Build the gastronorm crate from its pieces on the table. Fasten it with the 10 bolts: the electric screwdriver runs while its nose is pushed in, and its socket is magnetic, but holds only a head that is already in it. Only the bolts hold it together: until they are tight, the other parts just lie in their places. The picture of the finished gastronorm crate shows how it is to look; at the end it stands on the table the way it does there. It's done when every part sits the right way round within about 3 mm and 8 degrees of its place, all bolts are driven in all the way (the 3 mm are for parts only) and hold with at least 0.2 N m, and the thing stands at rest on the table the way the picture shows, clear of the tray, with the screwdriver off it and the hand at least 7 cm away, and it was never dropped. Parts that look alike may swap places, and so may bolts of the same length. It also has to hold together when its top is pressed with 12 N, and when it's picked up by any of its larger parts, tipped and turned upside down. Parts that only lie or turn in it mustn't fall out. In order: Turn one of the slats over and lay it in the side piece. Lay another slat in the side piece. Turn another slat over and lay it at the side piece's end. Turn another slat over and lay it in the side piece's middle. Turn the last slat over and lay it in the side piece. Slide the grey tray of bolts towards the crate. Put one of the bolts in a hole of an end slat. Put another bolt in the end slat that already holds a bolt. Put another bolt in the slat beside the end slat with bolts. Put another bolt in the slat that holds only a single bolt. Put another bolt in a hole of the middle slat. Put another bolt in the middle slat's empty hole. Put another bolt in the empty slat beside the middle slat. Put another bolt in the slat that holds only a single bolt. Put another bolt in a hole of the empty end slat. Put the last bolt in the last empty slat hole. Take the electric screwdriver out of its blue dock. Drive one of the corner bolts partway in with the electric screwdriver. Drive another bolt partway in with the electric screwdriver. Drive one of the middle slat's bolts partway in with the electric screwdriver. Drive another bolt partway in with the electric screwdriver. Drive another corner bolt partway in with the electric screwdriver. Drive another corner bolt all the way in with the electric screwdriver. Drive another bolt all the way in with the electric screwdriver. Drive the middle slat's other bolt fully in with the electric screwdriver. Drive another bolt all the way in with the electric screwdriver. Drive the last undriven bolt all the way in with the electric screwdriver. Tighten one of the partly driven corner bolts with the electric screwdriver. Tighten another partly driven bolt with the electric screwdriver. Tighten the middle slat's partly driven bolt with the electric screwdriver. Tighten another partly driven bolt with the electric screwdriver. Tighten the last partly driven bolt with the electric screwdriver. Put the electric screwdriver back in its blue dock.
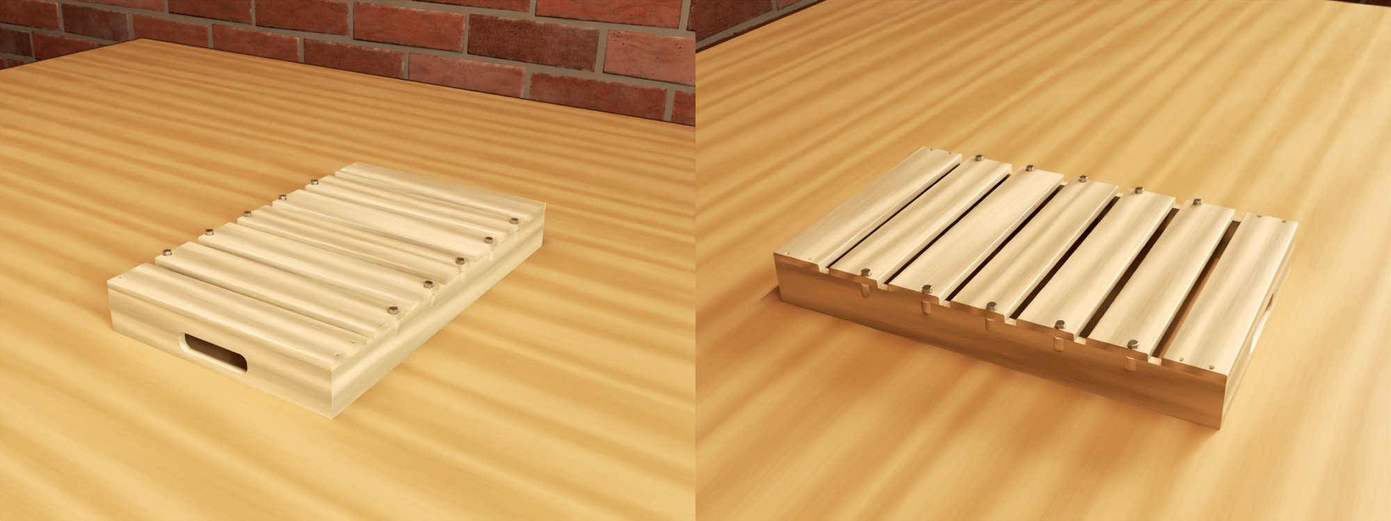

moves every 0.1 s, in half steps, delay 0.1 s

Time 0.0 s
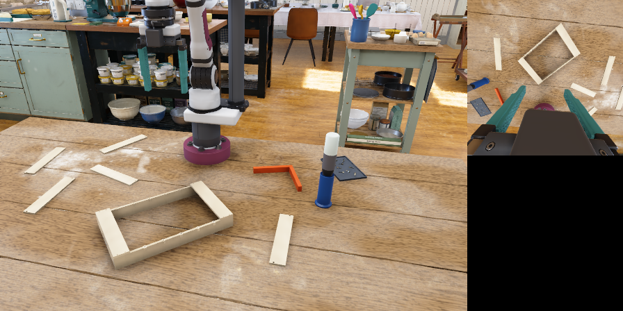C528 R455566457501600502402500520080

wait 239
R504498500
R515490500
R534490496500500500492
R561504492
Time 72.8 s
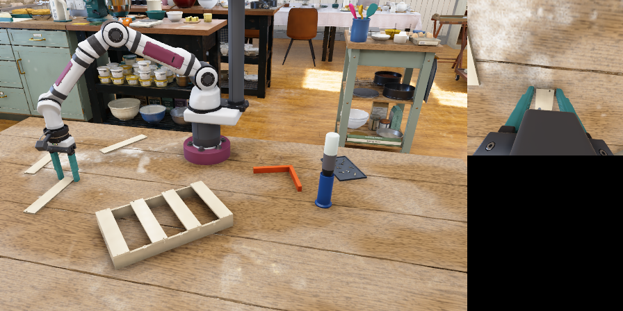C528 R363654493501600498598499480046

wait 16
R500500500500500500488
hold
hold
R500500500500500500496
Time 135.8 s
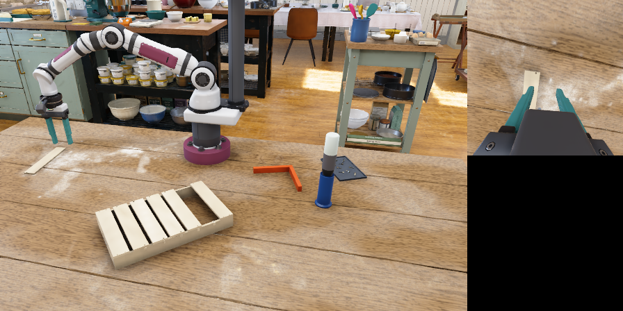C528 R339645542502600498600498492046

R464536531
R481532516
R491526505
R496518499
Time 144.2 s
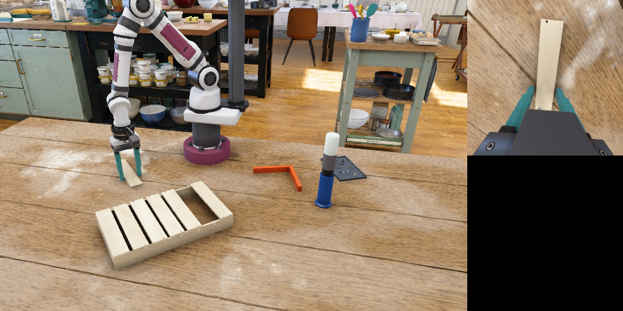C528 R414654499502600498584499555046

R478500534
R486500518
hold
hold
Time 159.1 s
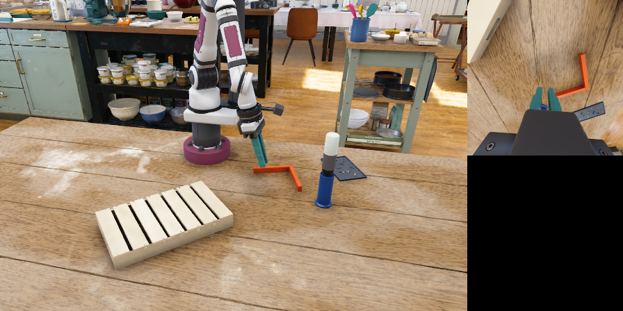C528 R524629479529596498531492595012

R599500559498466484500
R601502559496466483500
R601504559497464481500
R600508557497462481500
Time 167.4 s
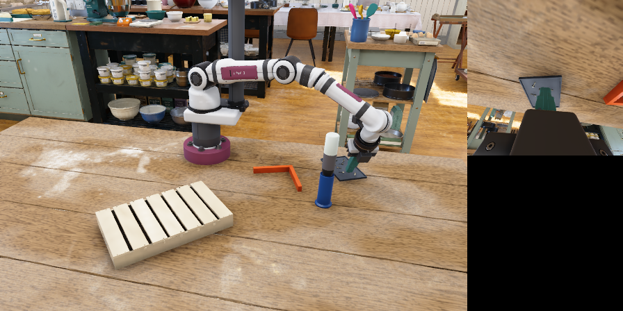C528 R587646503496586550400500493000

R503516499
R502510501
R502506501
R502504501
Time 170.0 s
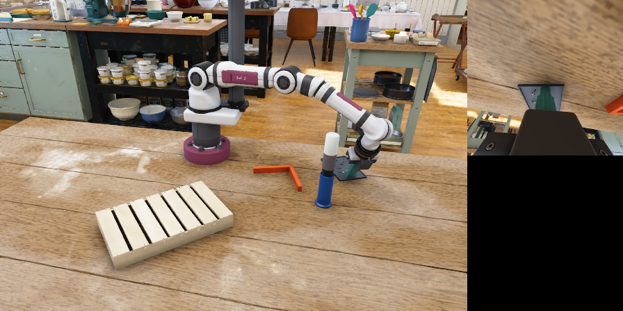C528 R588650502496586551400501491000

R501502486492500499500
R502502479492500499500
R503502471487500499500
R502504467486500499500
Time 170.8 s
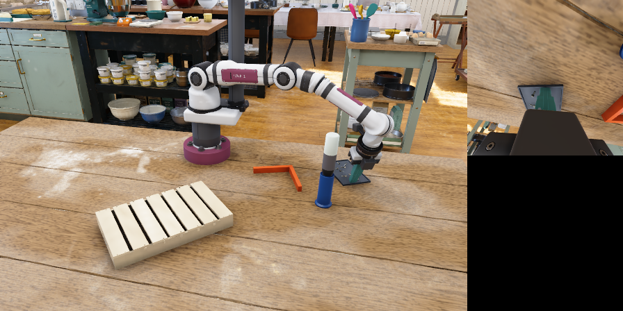C528 R589651494497592538400501490000

R503502460481500499500
R502502458481500499500
R503502458482500497500
R505504459482500497500
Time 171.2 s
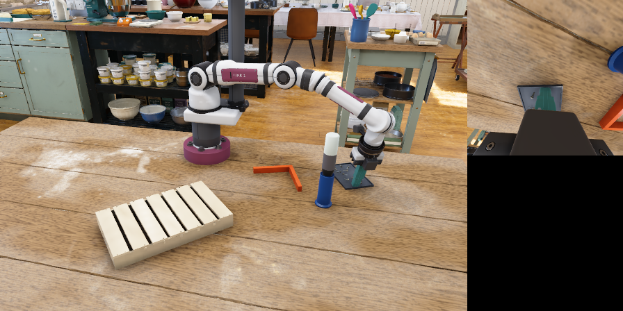C528 R589651488497596529400500490000

R504504457481502499500
R503504458483502500500
R502504458484500498500
R502504458482500497500
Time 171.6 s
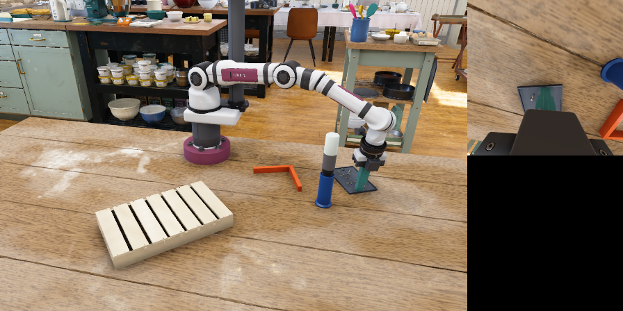C528 R590652482498598520400500491000

R502504456481500499500
R503504458481500499500
R506504457483502500500
R506504464483502500500
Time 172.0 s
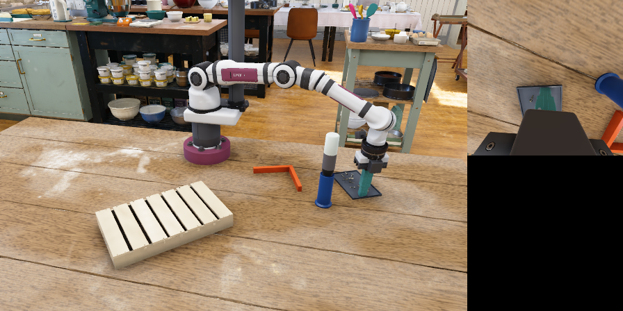C528 R590653475499600509400500490000

R504502463484500498500
R504502467486500499500
R504502469487500499500
R503502475487500499500
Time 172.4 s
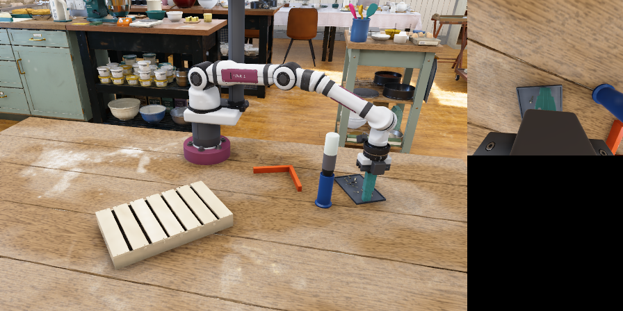C528 R591653469499600500400499491000

R501502477490500498500
R501502481492500499500
R500502483494500500500
R501502487494500500500
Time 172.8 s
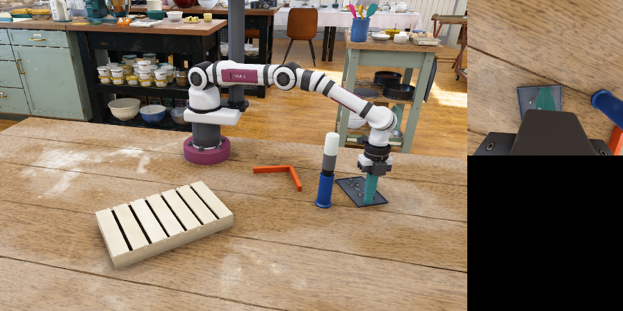C528 R591653465500600495400499491000

hold
hold
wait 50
R500500496
R499498502
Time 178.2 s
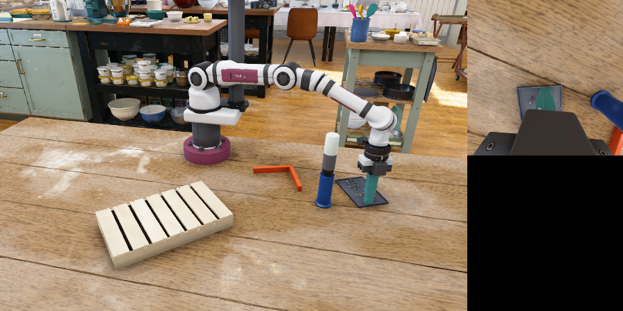C528 R591653465500600494400499491000

R500490504
R503478503
R503468499501504496500
R501460496507508494500
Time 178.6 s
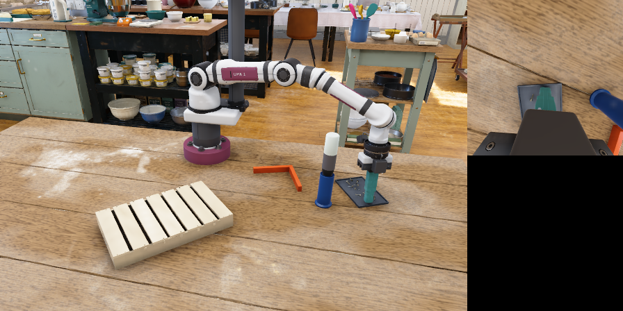C528 R591651465500600493400499491000

R501456496509514493500
R501454496513516490500
R500460494517518490500
R500466496520520488500
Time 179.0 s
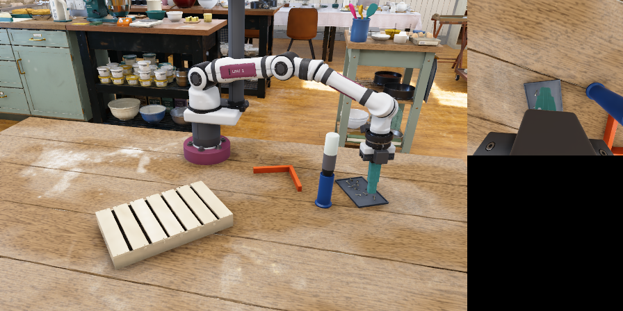C528 R592642465505600499400505499000

R498474495520522488500
R495480496521522489500
R495484496523522490500
R496488499523520490500
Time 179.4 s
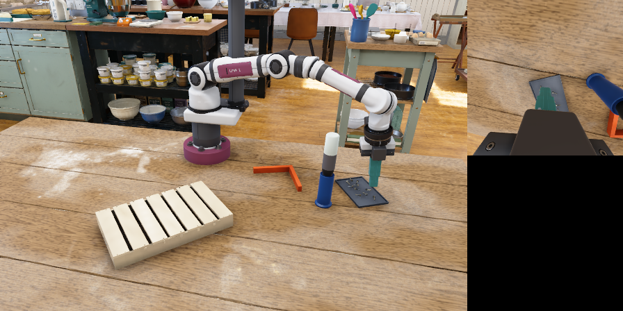C528 R593636464514598511402512516000

R496492499523520492500
R494494500523520492500
R494496500523520490500
R494498498525520491500
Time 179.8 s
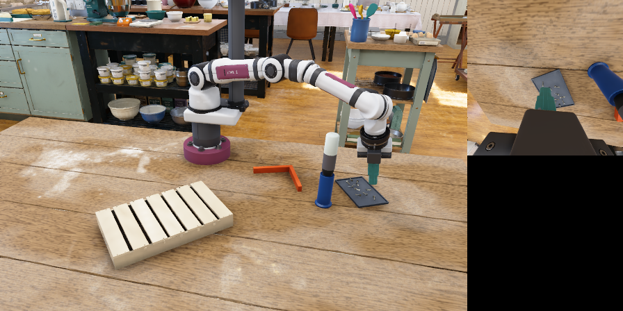C528 R592633464523594524406514532000

R496504499525520491500
R498508499525518491500
R497512501525518491500
R497514501525518491500
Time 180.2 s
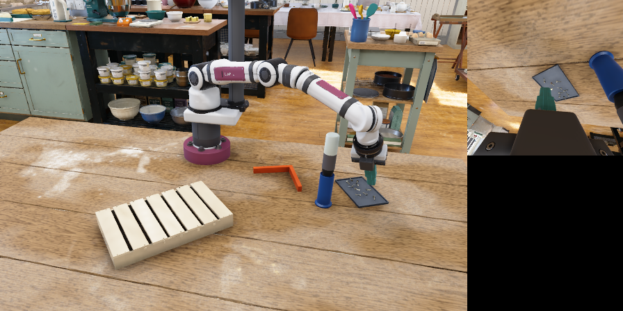C528 R592633464534587536413514548000

R497518501525518491500
R499522504525516491500
R500528506525516491500
R503534510525516491500
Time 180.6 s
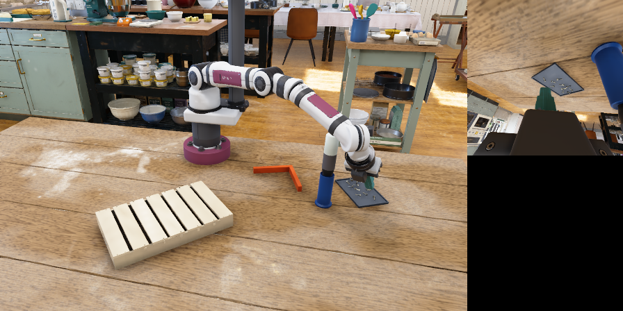C528 R592636464544577546421509560000

R505538510522514494500
R504538512517508496500
R502534512510504495500
R502530507506504496500
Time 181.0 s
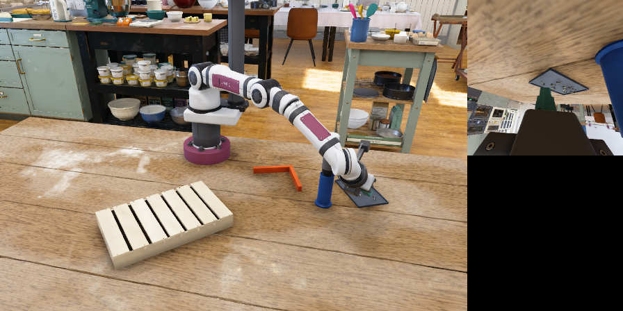C528 R593642466552567553427503568000

R501524503503502499500
R501518503502500501500
R502514501
R501510498
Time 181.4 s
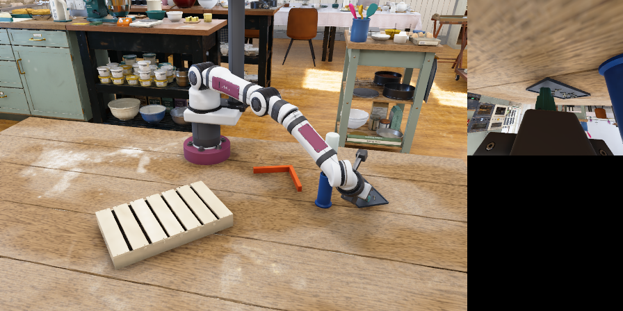C528 R594647467554564555428502569000

R501506498
hold
hold
hold
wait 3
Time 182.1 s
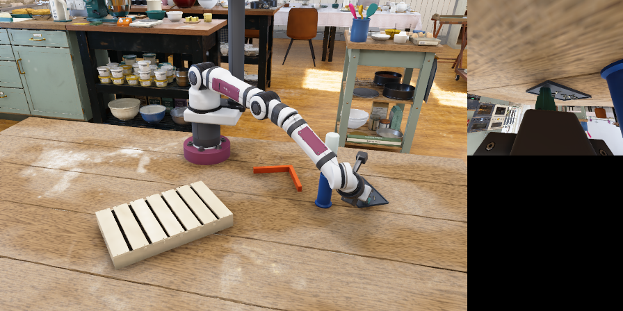C528 R594649467554564555428502569000

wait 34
R500504500500502500500
R501504498
R500504494499504502500
R500504489499508502500
R500502483499512502500
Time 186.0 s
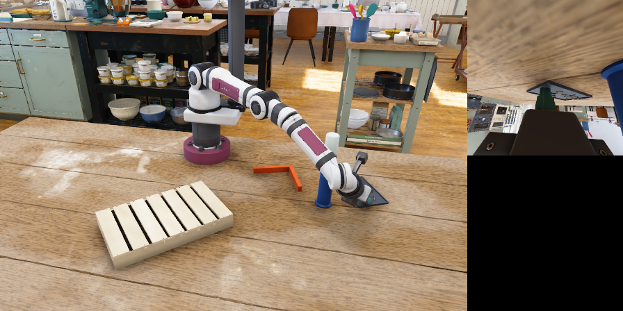C528 R594649467555564554429501570000

R500502472497514503500
R500504461495518502500
R500504455495524502500
R500504451497526503500
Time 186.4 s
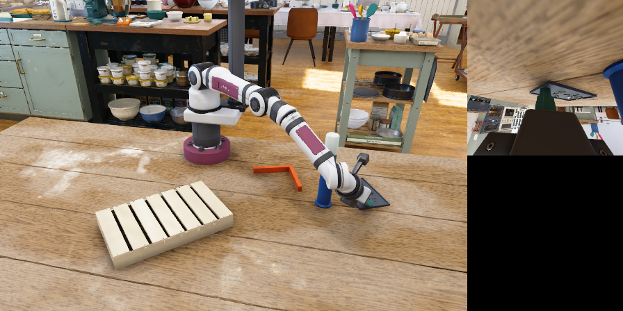C528 R595649462559565549436501577000

R499504448496528505500
R499504448496528505500
R501504449496528505500
R502504447496528505500
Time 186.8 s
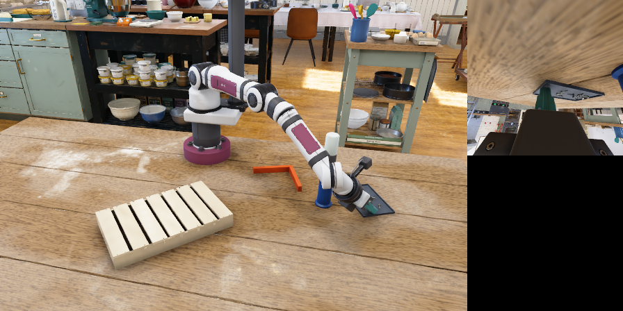C528 R596649453565567537451500587000

R502502447497530503500
R501502449497530503500
R501502449496530505500
R499502448496528505500
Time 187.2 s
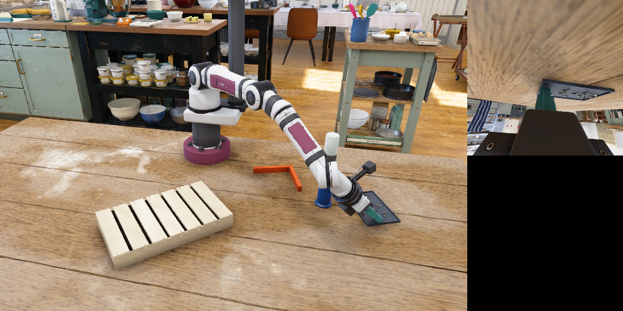C528 R597649443569568523468500595000

R500502451497528503500
R501502453497526503500
R500502457499524504500
R499502463499520504500
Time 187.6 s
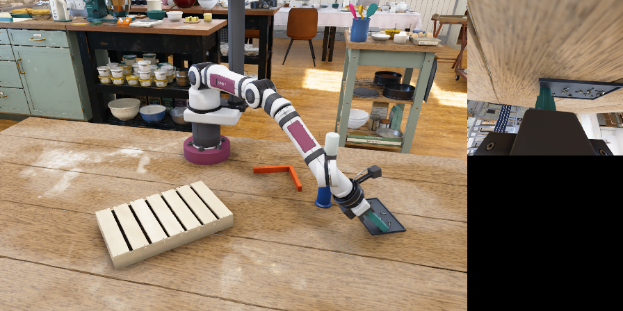C528 R597649433571570509486501599000

R499502470499516504500
R499502476497512501500
R499502480497508501500
R499502487497506501500
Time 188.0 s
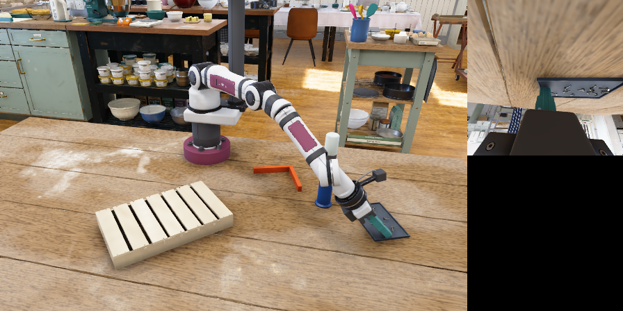C528 R597649428570572502497500600000

hold
hold
hold
hold
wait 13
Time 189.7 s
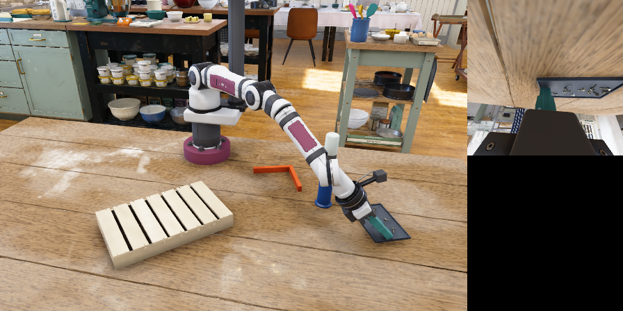C528 R598649426570572500499501600000

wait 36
R499502497
R499500504499502502514
R497494507499500502511
R495484507499498504522
R490478515498494510500
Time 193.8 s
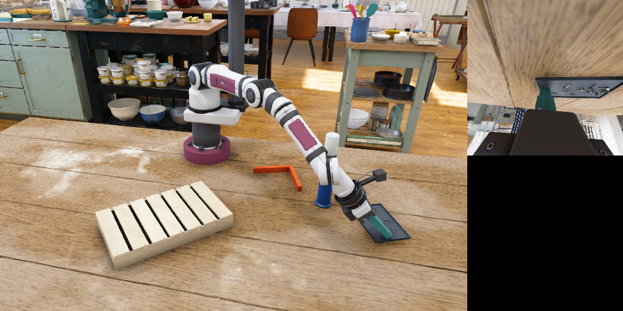C528 R597649427569572500500501600000

R481476527497488518522
R473486541499486525500
R469492546498484527511
R470500544499484525500
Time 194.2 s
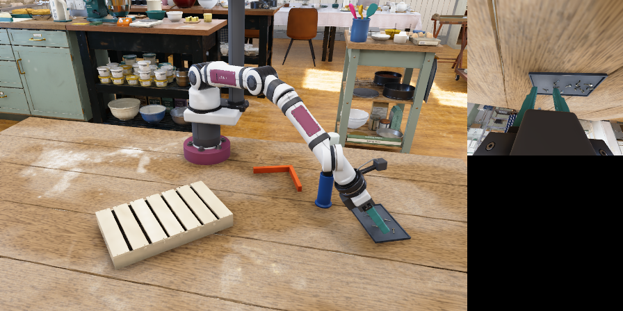C528 R594645433561579503493502600032

R471506542499484525500
R479516531500488522500
R491522518
R499522508
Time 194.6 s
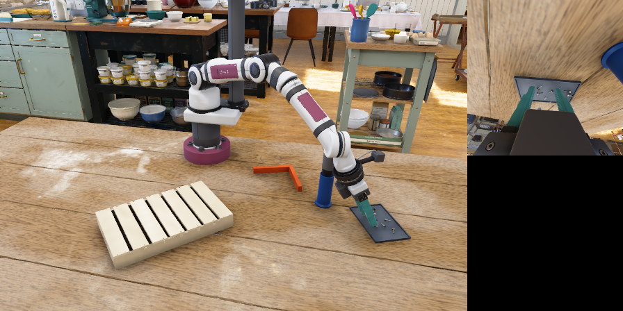C528 R588647441547588507483501598043

R500514504
R500508500
R500506500
hold
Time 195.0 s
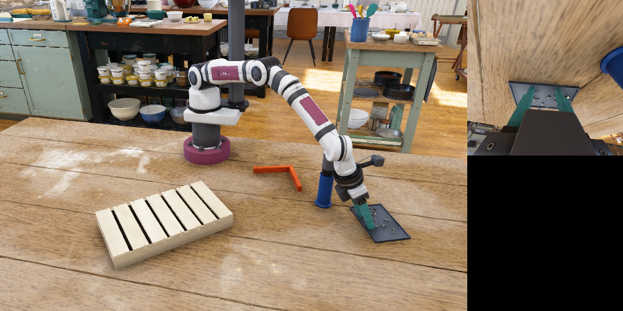C528 R588651442545589508482500598043

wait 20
R500504500
R498504499
R495504496499500502500
R490504494
R485504494
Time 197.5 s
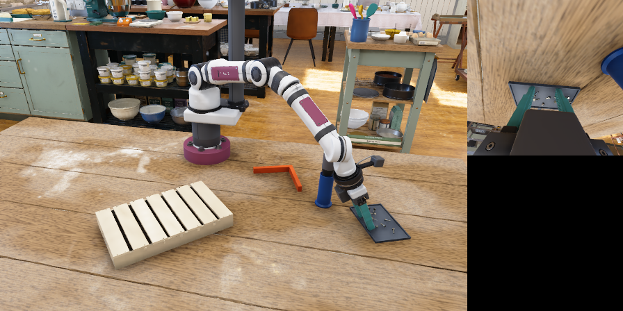C528 R588651442545589508482501598043

R475504492501500503500
R468504489500500504500
R458506486500500506500
R456506487499500508500
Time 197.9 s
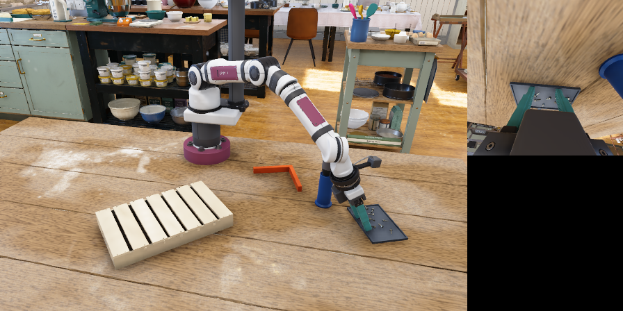C528 R585651440545589508481500598043

R449504487497500512500
R448504486497500514500
R446504483499500514500
R446504483499500514500
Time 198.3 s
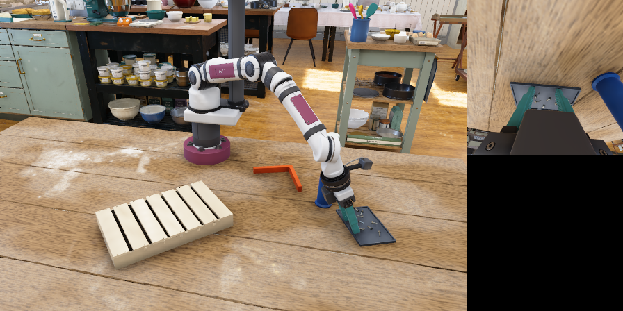C528 R576651438539592507481501598043

R446504483498502516500
R448504484497502518500
R450506485497500518500
R450506485498500516500
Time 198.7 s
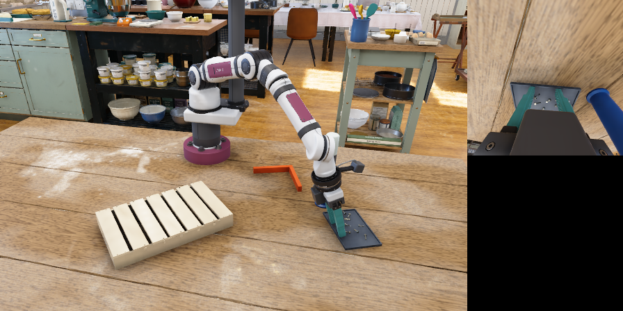C528 R566651435530595505482500598043

R448506486498500516500
R445506487498500516500
R445506487496500516500
R445504487497500514500
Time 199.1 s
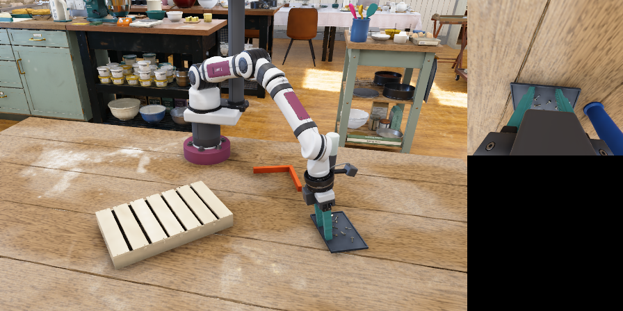C528 R556652432520598504481500598043

R446504490497500512500
R447502492498500510500
R445502493
R445500493500500504500
